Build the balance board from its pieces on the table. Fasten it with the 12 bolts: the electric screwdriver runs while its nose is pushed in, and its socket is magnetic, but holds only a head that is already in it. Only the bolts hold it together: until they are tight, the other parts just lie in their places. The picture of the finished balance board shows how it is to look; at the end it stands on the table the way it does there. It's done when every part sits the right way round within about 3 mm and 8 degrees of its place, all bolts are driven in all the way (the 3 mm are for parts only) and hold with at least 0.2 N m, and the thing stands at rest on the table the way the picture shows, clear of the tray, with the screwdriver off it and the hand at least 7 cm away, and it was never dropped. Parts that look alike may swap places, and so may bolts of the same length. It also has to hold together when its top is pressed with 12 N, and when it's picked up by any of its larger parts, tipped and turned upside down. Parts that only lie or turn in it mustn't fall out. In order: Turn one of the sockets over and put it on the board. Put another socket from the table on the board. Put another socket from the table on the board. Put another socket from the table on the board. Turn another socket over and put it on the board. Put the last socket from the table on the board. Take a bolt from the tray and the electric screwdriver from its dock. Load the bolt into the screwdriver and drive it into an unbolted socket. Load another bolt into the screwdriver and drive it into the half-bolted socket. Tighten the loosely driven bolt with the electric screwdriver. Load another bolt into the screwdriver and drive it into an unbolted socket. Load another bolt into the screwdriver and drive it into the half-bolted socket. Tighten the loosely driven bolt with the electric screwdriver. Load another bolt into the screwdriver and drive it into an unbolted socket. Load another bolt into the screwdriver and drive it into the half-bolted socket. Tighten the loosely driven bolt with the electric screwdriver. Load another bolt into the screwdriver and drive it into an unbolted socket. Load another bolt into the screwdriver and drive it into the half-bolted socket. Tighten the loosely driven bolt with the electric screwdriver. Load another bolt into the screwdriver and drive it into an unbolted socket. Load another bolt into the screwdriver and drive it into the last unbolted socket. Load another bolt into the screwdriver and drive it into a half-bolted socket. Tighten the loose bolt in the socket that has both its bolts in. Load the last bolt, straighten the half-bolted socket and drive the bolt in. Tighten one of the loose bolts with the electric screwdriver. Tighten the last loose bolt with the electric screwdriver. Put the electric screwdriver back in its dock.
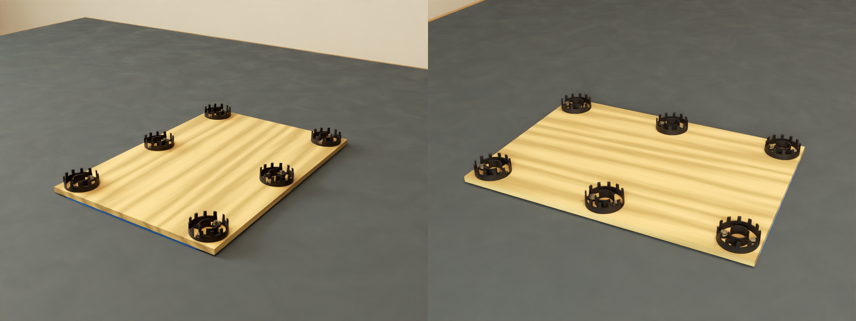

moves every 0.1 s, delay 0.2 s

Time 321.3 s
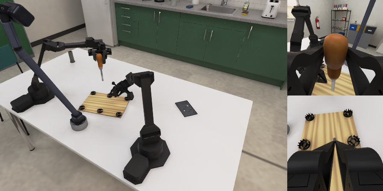C538 R442699504428566520526499596002 L436639505516519403402495482037

R482457510511507524500 L489487502
R486462513511509521500 L494495504500498496500
R488469516510510518500 L498499505499499497500
R487471518509509515500 L498496503
R486473519508508512500
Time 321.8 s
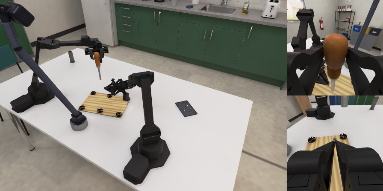C538 R435689508414540533534496594002 L433638505522519404403495477037

R484479517506506508500 L499492501499499498500
R482482515
R483485512503502504500 L499491501
R486487509
R490488506
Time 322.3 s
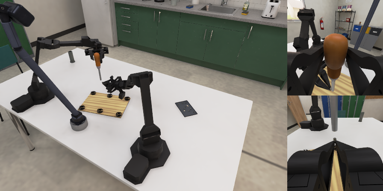C538 R431684514414528543543494590002 L433639506522519404403495477037

hold
hold
hold
hold
hold
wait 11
